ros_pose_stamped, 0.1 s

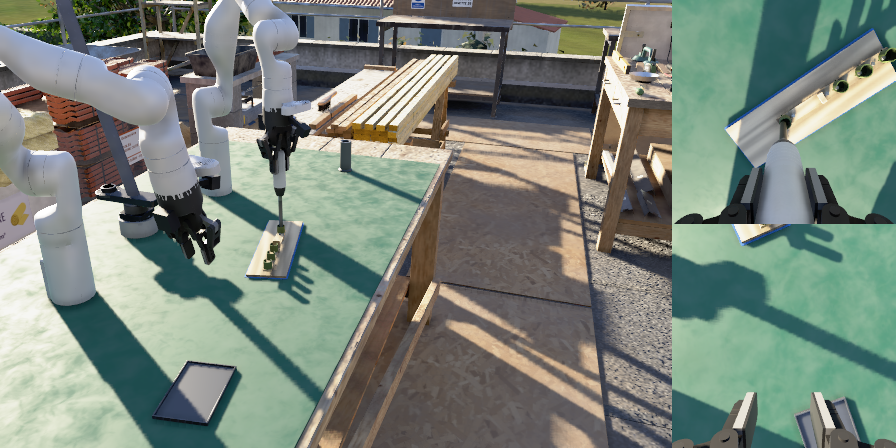R 419 -381 200, 5 25 -97, 98 -18 0, 40. L 386 83 213, 0 -1 -100, -34 -94 1, 32. Camera 958 -1223 702, -28 86 -42, 95 31 1
right_pose: {position: {x: 0.4189, y: -0.3806, z: 0.1996}, orientation: {x: -0.761, y: -0.636, z: -0.098, w: 0.080}}
right_gripper: {position: 0.0399}
left_pose: {position: {x: 0.3855, y: 0.0835, z: 0.2133}, orientation: {x: 0.985, y: -0.173, z: 0.002, w: 0.005}}
left_gripper: {position: 0.0320}

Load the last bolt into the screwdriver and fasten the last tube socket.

right_pose: {position: {x: 0.4189, y: -0.3807, z: 0.1996}, orientation: {x: -0.761, y: -0.636, z: -0.098, w: 0.080}}
left_gripper: {position: 0.0000}
